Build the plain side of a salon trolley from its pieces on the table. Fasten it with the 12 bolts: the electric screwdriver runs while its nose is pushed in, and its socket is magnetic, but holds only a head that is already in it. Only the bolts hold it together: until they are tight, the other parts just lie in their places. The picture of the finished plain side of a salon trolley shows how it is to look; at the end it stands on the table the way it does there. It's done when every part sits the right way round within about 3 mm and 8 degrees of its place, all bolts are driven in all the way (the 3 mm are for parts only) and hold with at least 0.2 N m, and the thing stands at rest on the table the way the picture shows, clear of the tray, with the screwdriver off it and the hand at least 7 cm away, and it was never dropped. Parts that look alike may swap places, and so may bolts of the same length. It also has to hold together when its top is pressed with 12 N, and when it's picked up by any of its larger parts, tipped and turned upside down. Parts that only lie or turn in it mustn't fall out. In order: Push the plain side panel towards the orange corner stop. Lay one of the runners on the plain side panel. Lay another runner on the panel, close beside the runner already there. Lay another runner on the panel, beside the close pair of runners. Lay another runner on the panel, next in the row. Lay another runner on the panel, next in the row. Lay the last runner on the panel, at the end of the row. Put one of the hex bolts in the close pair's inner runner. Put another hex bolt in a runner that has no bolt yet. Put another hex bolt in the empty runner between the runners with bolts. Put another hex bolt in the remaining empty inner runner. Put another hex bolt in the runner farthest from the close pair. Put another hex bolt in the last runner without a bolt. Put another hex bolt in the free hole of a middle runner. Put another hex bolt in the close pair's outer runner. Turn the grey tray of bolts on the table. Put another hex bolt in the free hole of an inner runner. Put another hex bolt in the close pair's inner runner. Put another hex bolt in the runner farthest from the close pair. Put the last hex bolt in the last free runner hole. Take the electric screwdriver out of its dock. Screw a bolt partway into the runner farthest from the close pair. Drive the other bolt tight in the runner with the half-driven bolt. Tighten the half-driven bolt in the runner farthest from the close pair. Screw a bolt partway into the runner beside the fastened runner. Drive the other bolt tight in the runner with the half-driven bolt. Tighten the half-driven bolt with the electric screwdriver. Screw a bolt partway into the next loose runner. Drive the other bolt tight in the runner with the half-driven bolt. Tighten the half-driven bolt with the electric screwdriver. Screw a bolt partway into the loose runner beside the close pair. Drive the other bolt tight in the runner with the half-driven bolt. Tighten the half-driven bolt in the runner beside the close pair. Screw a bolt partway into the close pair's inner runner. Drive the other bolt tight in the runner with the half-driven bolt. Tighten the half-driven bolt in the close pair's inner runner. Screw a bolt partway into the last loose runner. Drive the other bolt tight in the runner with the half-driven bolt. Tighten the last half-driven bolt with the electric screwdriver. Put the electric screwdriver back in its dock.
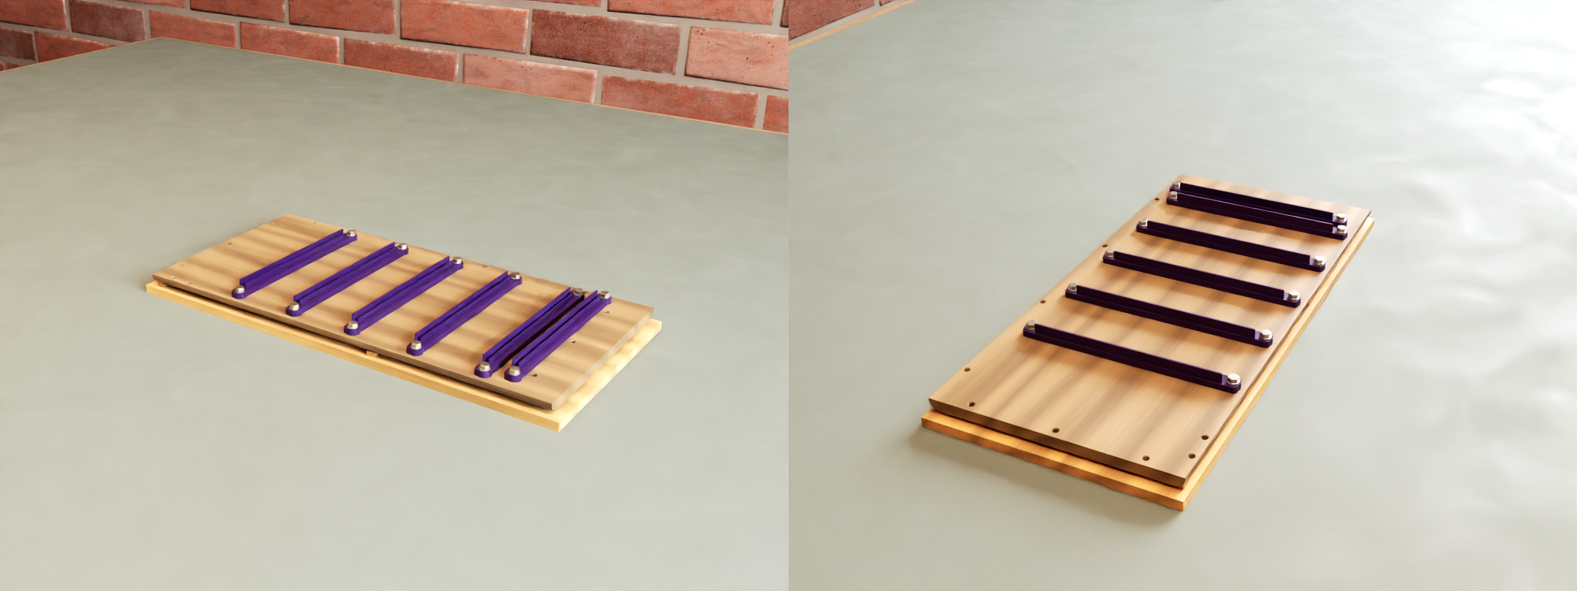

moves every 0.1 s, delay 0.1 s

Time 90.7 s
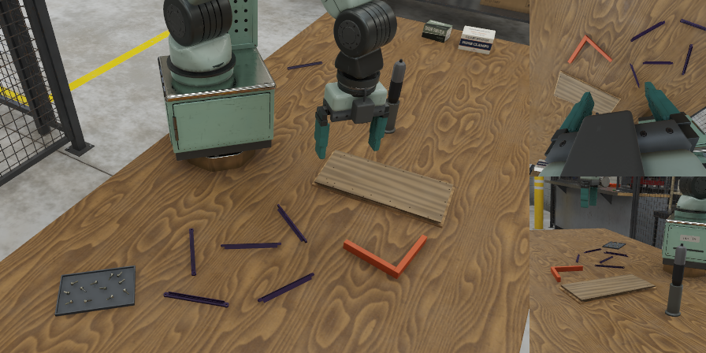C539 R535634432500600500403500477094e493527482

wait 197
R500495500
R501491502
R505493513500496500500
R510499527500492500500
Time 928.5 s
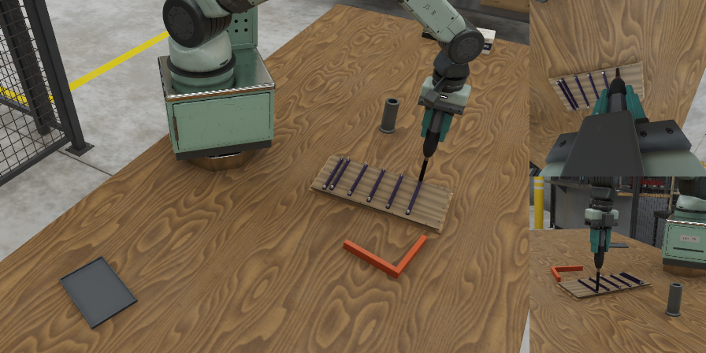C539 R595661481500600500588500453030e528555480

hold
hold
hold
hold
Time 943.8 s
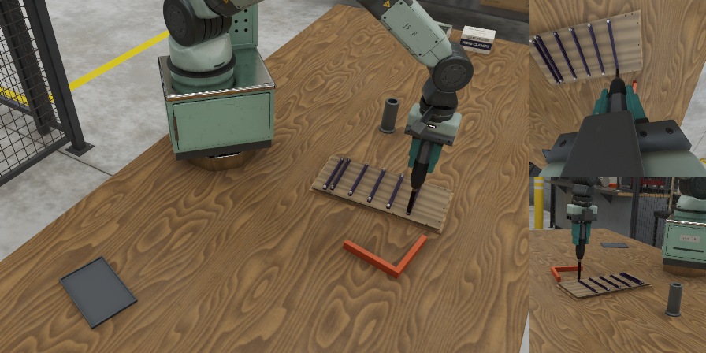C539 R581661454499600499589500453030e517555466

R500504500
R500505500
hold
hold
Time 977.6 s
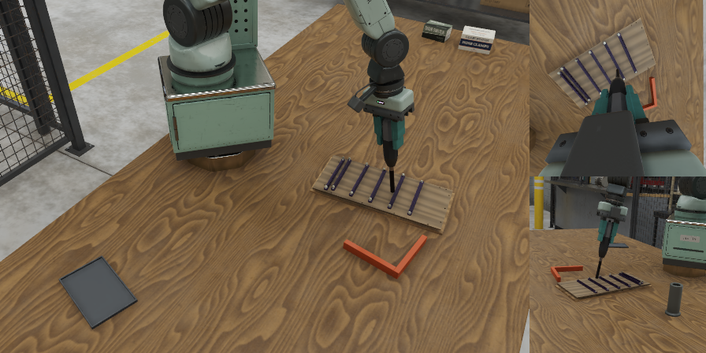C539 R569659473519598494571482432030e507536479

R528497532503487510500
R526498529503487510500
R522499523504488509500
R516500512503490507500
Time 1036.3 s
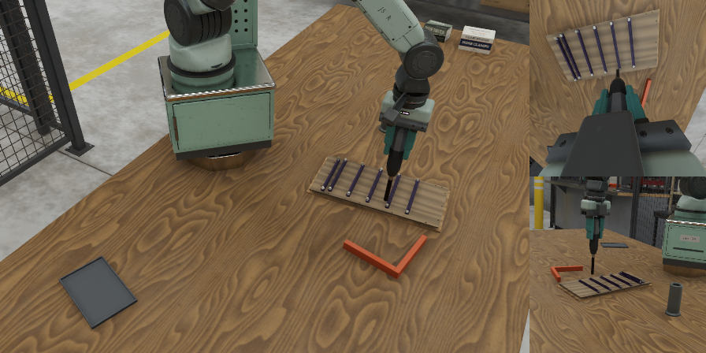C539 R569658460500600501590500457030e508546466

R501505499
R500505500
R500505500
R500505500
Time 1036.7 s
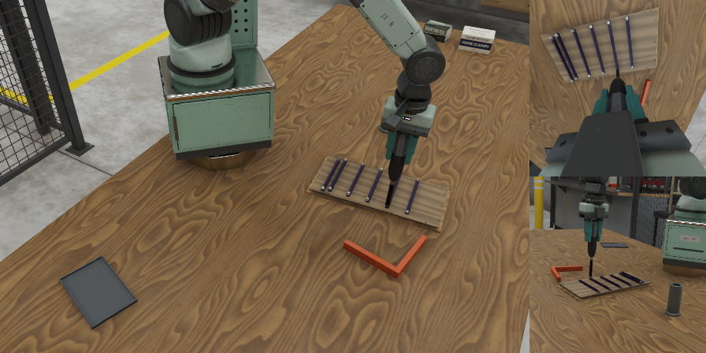C539 R570660460500600501590500457030e509547466

R500504500
hold
R500503500
R500504500
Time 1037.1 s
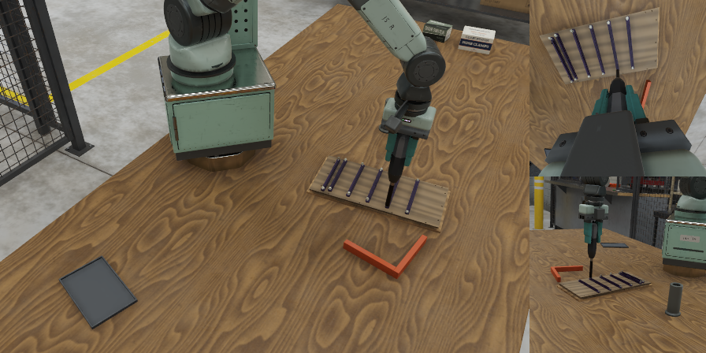C539 R570661460500600501590500457030e509548465

hold
hold
R499504500
hold
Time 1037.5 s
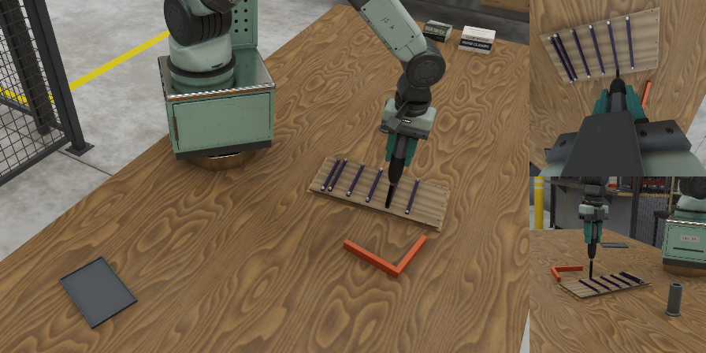C539 R570661460500600501590501457030e510548465

R500504500
hold
R500504500
hold
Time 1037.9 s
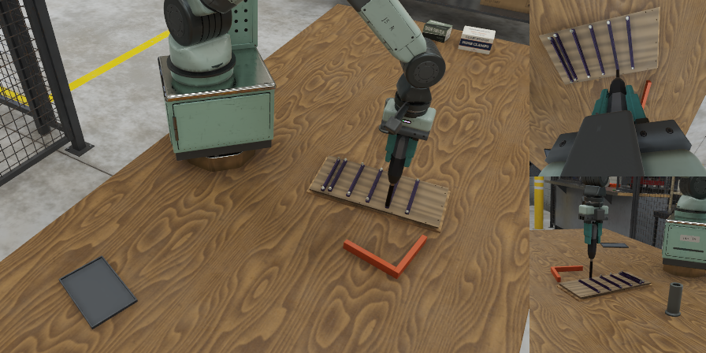C539 R570661460500600501590501457030e510548465

R499504500
hold
R500505500
hold
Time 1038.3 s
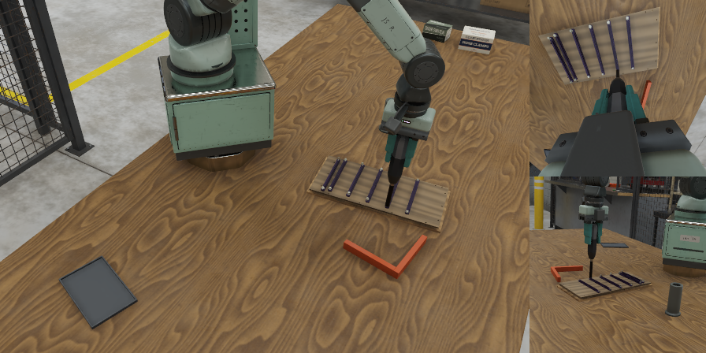C539 R570662460500600501590500457030e510549465

R500504500
hold
R499504500
hold
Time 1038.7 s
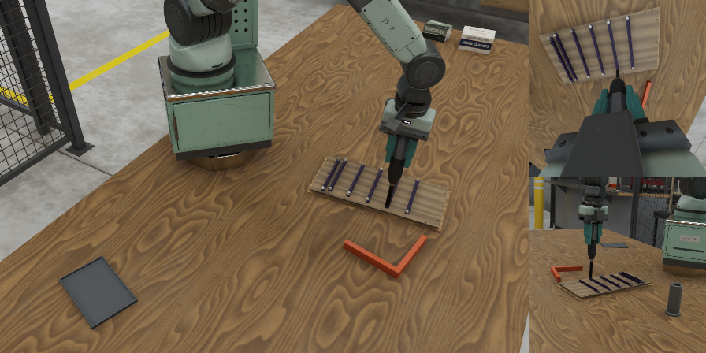C539 R570662460500600501590501457030e510549465

hold
R500505500
hold
hold
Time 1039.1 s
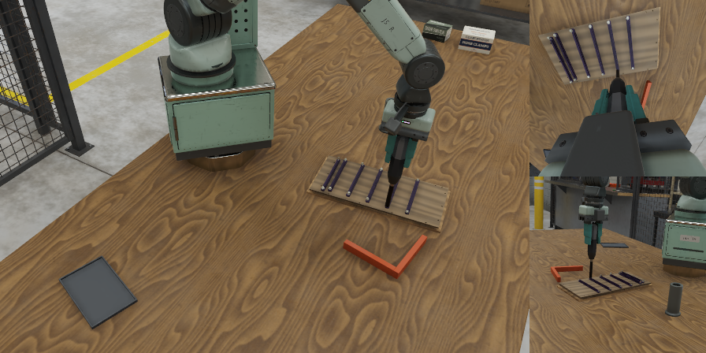C539 R570662460500600501591501458030e510549465

hold
R499504500
hold
hold
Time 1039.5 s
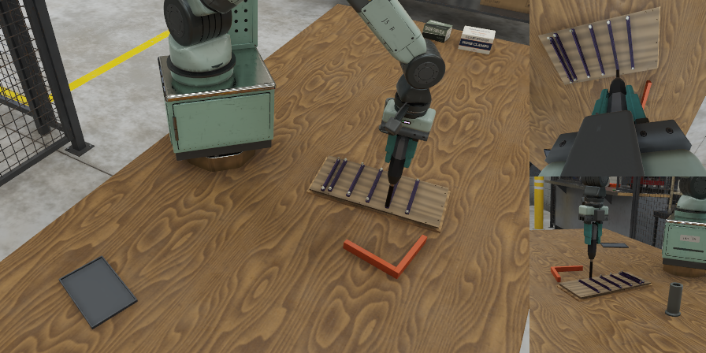C539 R570662460500600501590500457030e510548465

hold
R500505500
hold
hold
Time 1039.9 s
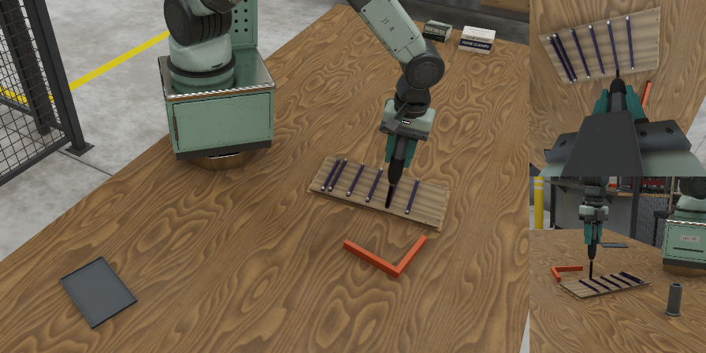C539 R570662460500600501590500457030e510549465

hold
hold
hold
hold
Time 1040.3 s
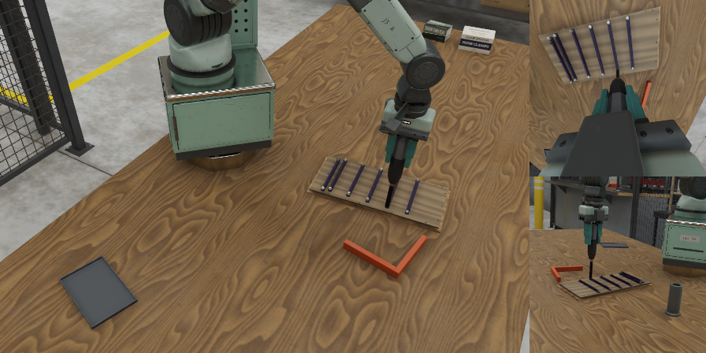C539 R570662460500600501590501457030e510549465

hold
hold
hold
R497505500500500498500
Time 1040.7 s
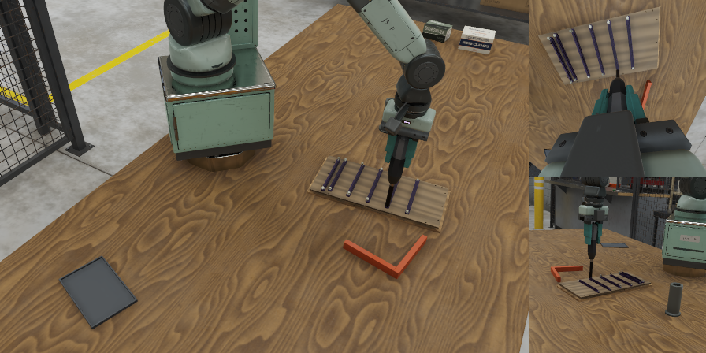C539 R570662460500600501590501457030e510549465

R491504501499500493500
R484504502498500487500
R479504502498500484500
R477505502499500482500
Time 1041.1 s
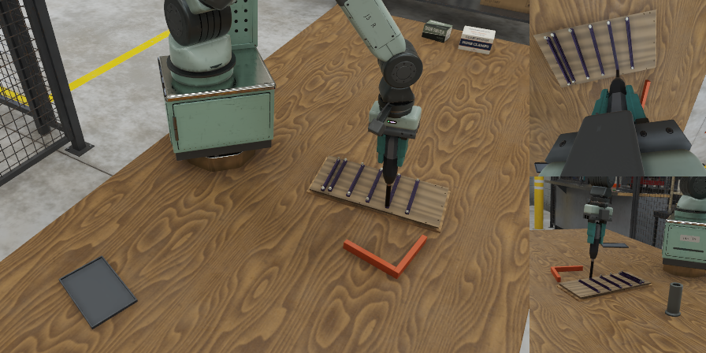C539 R565662460517598499589484457030e502542466

R476506502499500482500
R479507502498500484500
R486505502499500490500
R492503501499500496500
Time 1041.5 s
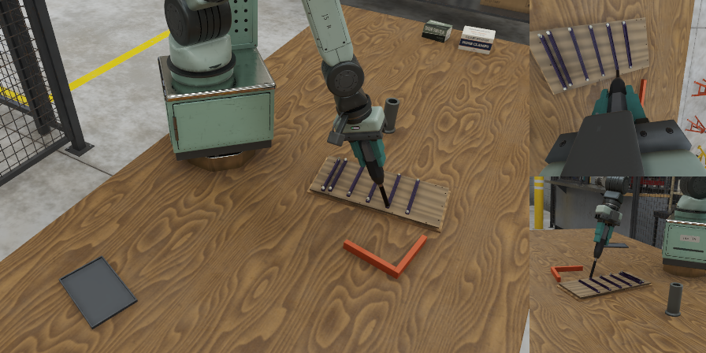C539 R557664461541591497582462458030e498537470

hold
R499501501
R499498500
R500495500500500503500
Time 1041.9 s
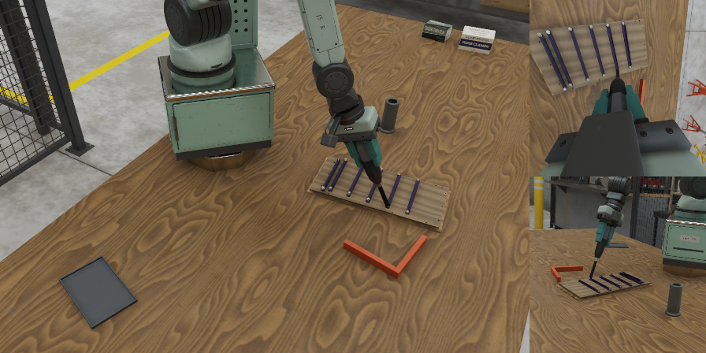C539 R556664461543590497581459458030e499536472

R505491500501500506500
R509488500501500508500
R508490501500500510500
R506492503500500512500
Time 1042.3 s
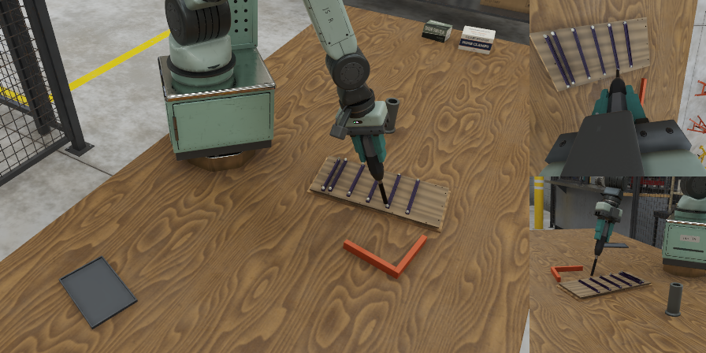C539 R558660461534594498585469458030e495536469

R503495506500500513500
R502495507500500513500
R504495506500500513500
R505497503500501512500
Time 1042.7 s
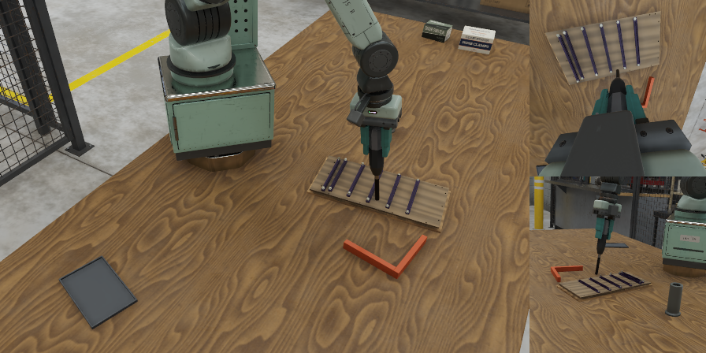C539 R559658463514599498590486458030e498537468

R503498502
R501499501500500502500
R500499500
hold
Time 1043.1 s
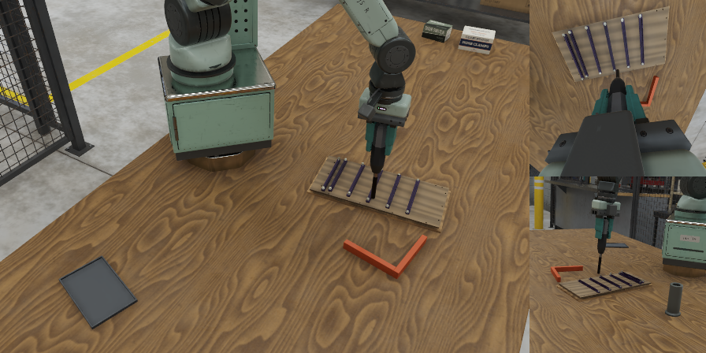C539 R560658464505600498590494457030e501539469

Re501498503
hold
hold
hold
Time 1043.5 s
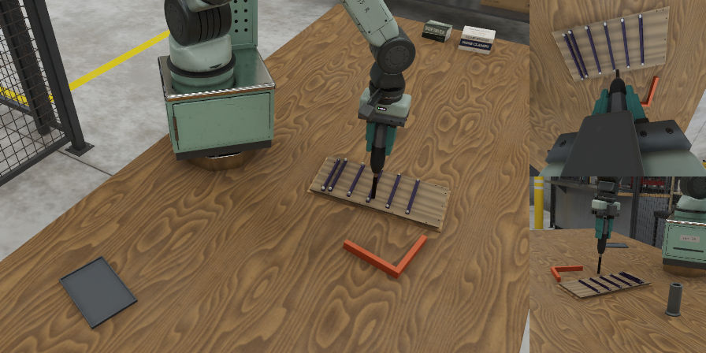C539 R560658464505600498590494457030e502539469

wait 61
R499500500501500500500
R499500499
R499500499501500501500
R499499499501500501500
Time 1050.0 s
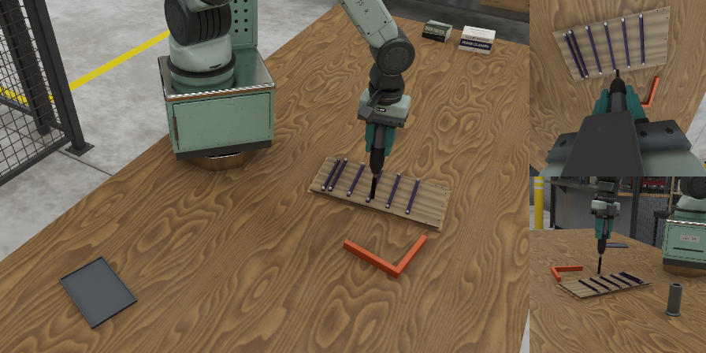C539 R560658464505600499590495457030e501539469

R499500499
R499500500501500500500
R499500500
R499500499501500501500
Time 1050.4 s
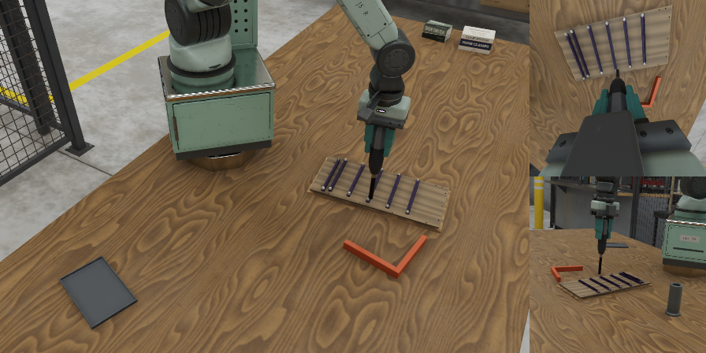C539 R559658464504600501590496457030e501540468

R499500499502500501500
hold
R499499499501500500500
hold
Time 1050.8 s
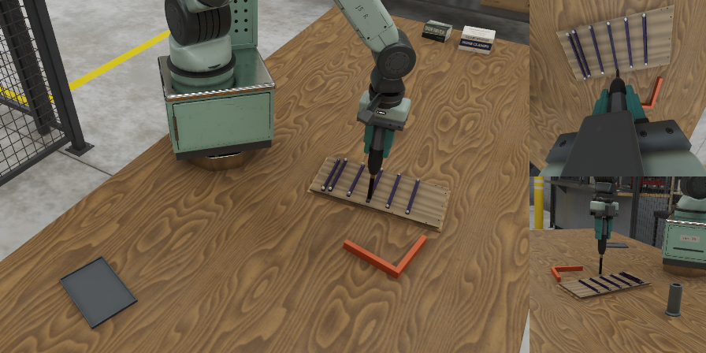C539 R559658464504600503590498457030e501541466

R499500499501500501500
hold
R500501500501500500500
R500502500
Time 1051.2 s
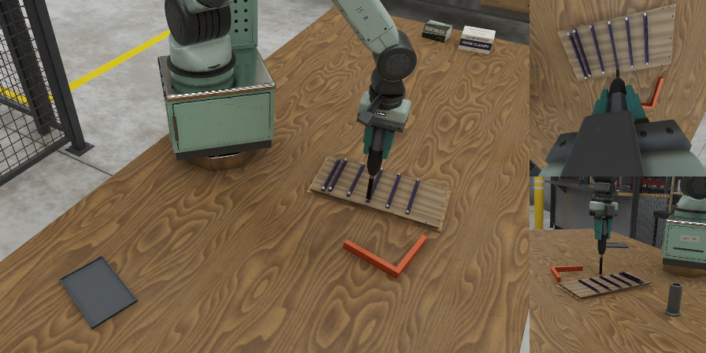C539 R559659463503600504590499457030e500542465

R500502500
R501501501499500501500
R502501504498500502500
R502500504497500502500
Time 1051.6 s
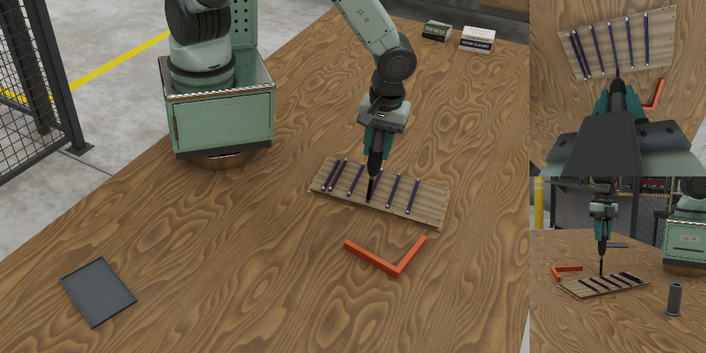C539 R559660464502600503590500457030e502542466

R501500502
hold
R500500500
hold
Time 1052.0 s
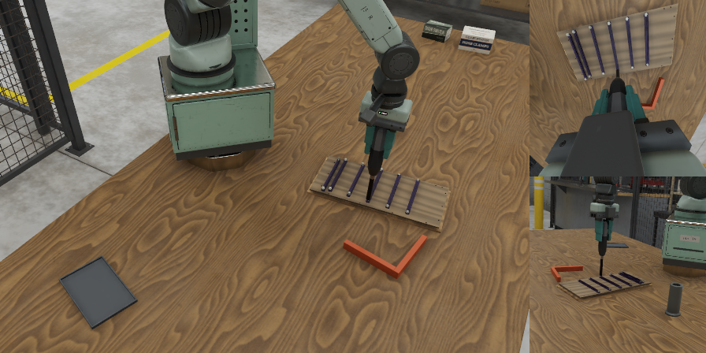C539 R560660464501600502590500457030e503542467

hold
hold
hold
hold
R500502500
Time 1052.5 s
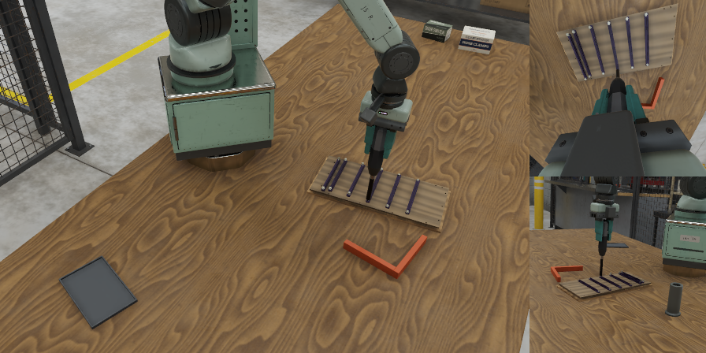C539 R560660465501600501590500457030e503542467

R500503500
R500504500
hold
R500503500
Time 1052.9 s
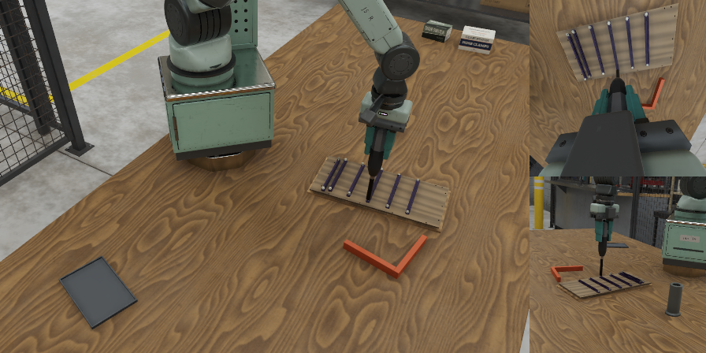C539 R560660465501600501590500457030e503542467

hold
hold
hold
hold
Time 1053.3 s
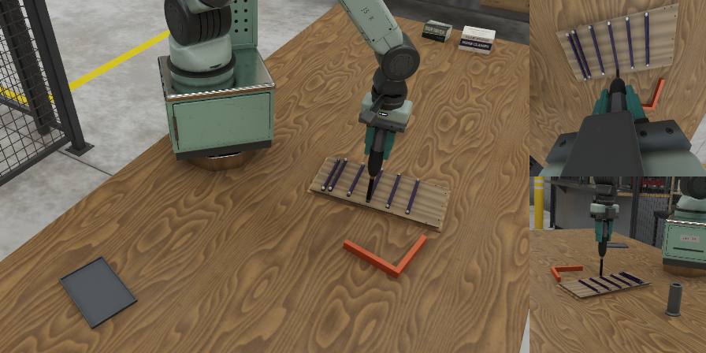C539 R560660465501600502590500457030e503542467

hold
hold
hold
hold
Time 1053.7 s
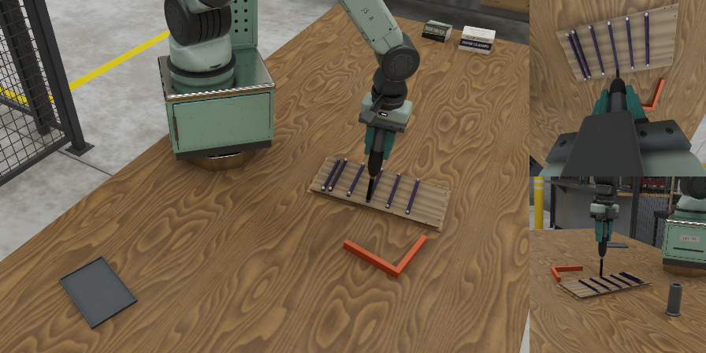C539 R560660465501600502590500457030e503542467

hold
hold
hold
hold
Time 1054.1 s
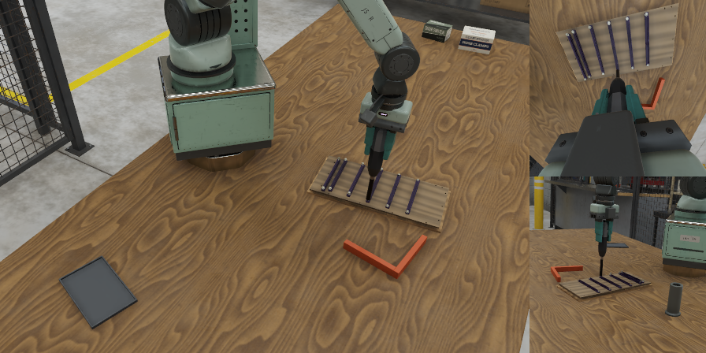C539 R560660465501600502590500457030e503542467

hold
R500500500
R500499500
hold
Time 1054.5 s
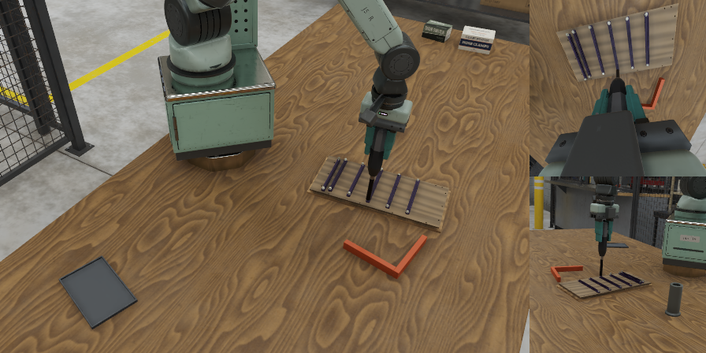C539 R560660465501600502590500457030e503542467

hold
hold
hold
Re503499503
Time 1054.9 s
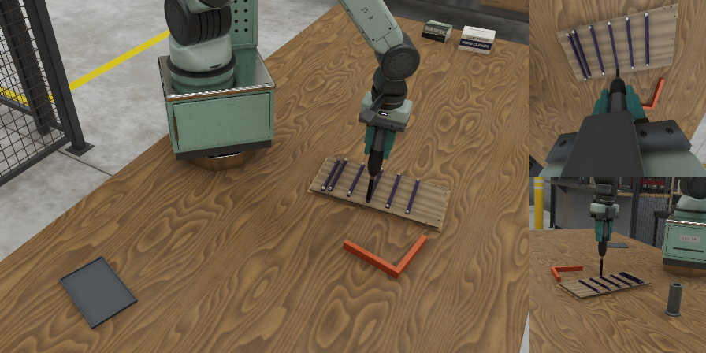C539 R560660465501600502590500457030e503542467

hold
hold
hold
R501501499501500501500
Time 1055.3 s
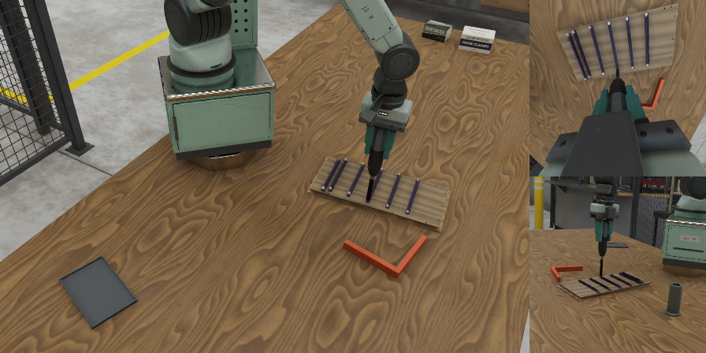C539 R560660465501600501590500457030e504542468

R503501498502500502500
R506502494505500505500
R511503488510500509500
R515504484513500512500
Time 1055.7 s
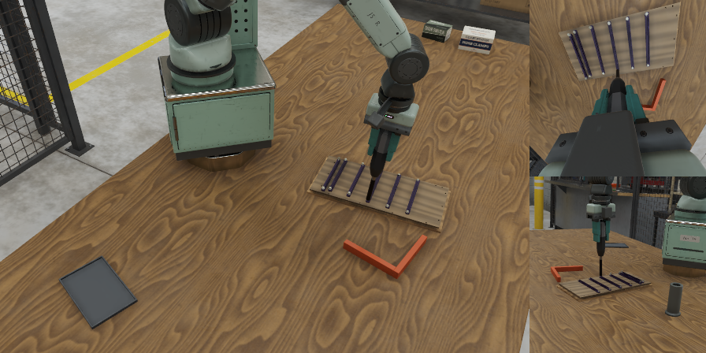C539 R562660463495600507590508457030e505545465

R516505483514500513500
R515506485513500512500
R512507487512500510500
R509505491508500507500
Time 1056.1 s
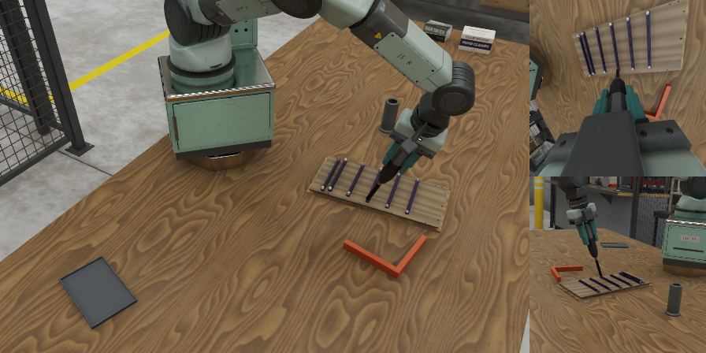C539 R568662456476593527586534462030e513563456

hold
R502499499
R500496500
R499493501499500498500
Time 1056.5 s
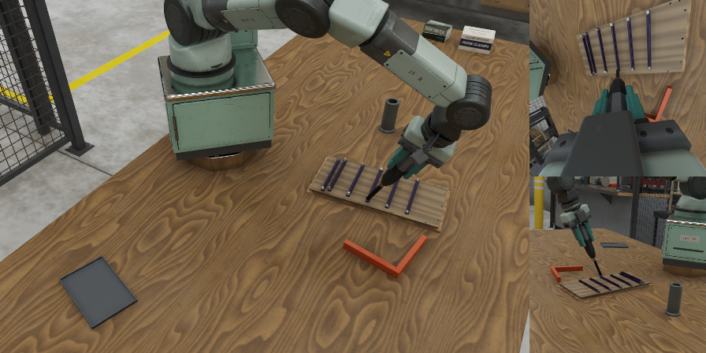C539 R570663454471590532584540464030e517571454

R496491504497500496500
R495491508494500495500
R496493513494500494500
R498494522494500494500
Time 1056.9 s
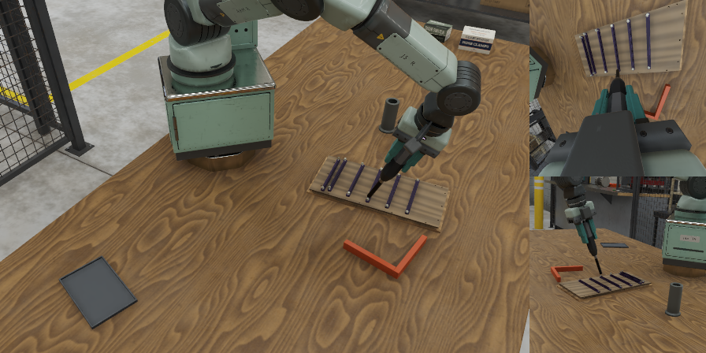C539 R568660457477594526587532462030e513564455

R502495535494500493500
R505496545493500493500
R505497548493500493500
R505496547494500494500
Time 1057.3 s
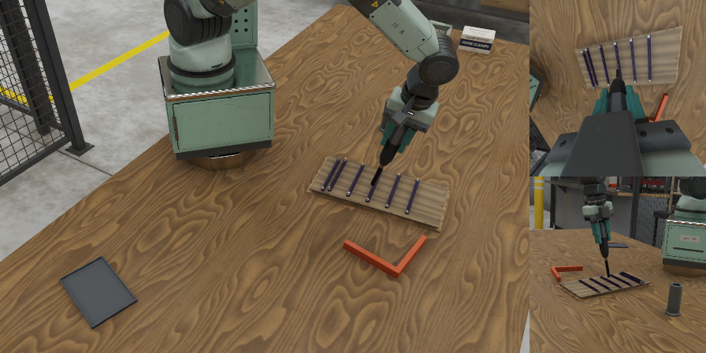C539 R569659472487598516589518459030e512553463

R505495548493500493500
R503497541493500493500
R500498531494500494500
R498498518496500496500
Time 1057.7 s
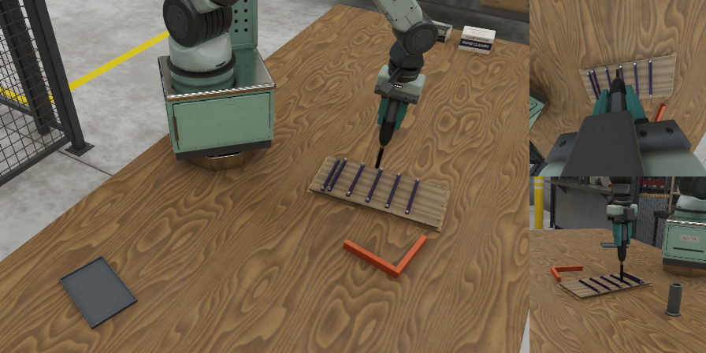C539 R571658491498600506591504458030e514543477

R499498507498500497500
hold
hold
R500499500
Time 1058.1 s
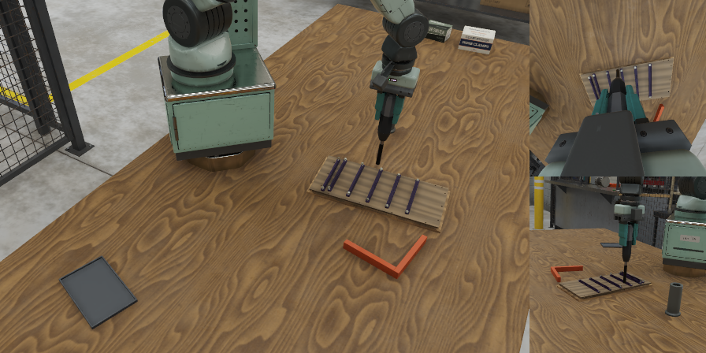C539 R571657494501600503591500458030e514540482

Re502498505
hold
R500499500
hold
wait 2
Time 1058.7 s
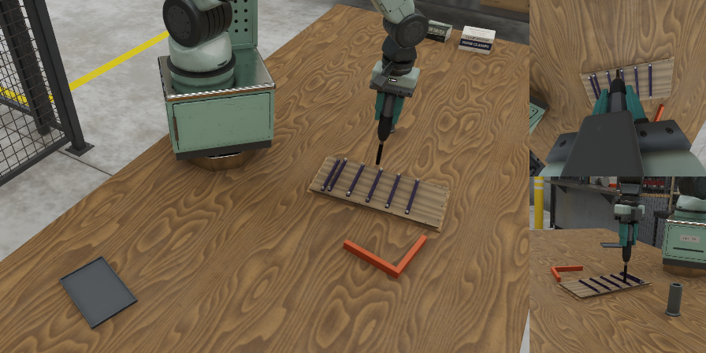C539 R570657494501600503591500458030e514539483

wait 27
R500499500500500501500
R502499498501500502500
R505498496503500504500
R508498493506500506500
R511499490507500508500
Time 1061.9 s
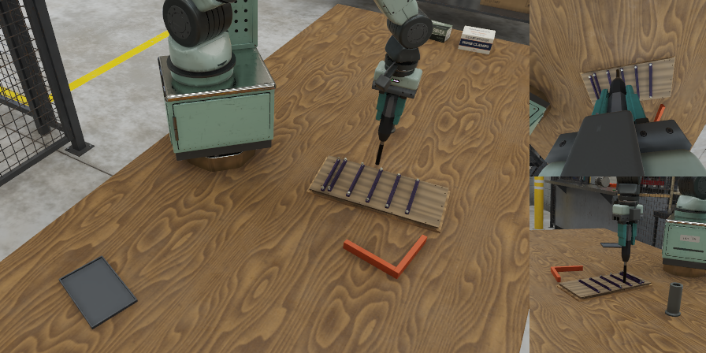C539 R572657493497600506590506458030e516543479

R510500491506500507500
R507500494505500505500
R504500496503500503500
hold
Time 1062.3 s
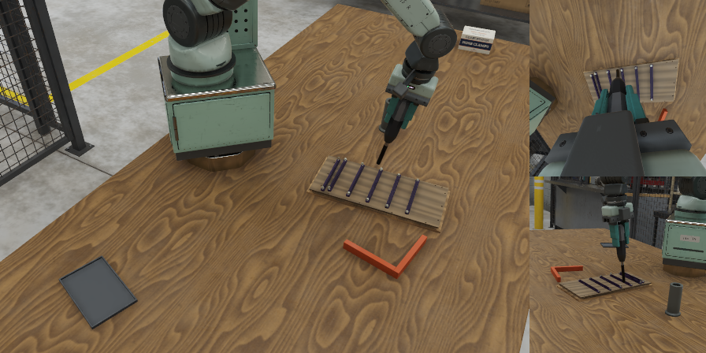C539 R575657489487598515589518459030e519550474

hold
hold
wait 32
R500500500
R501500499499500499500
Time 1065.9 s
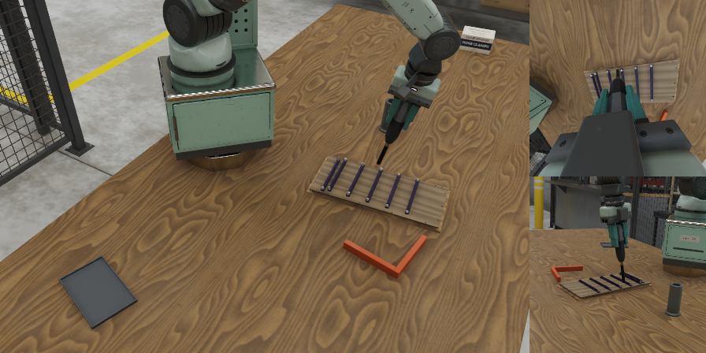C539 R576657490487598515589518459030e519550474

R501500499
R501500499499500499500
R501501499499500499500
R501500499499500499500
